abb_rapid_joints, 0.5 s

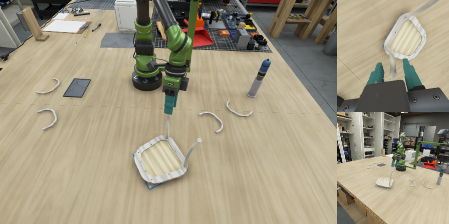R joints 0 8 26 111 -34 60 -55, 380 126 190, 27 -7 -96, 93 -25 28, 44. Camera 835 110 656, -68 1 -73, -2 100 3
MoveAbsJ [0.2,7.8,25.9,110.9,-33.6,59.6,-55.4], vmax, fine, tool0;
g_MoveTo 43.9;

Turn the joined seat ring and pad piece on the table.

MoveAbsJ [0.1,7.9,25.9,110.9,-33.7,59.6,-55.3], vmax, fine, tool0;
g_MoveTo 3.9;
